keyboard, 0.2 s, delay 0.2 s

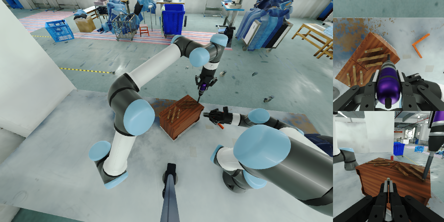R 277 623 438, -94 15 32, 32 0 95, 2. L 241 491 568, 0 100 0, 99 0 -14, 35. Camera 856, 0 80 60, 100 0 0

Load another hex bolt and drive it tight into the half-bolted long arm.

R> x2 L> r4 x10
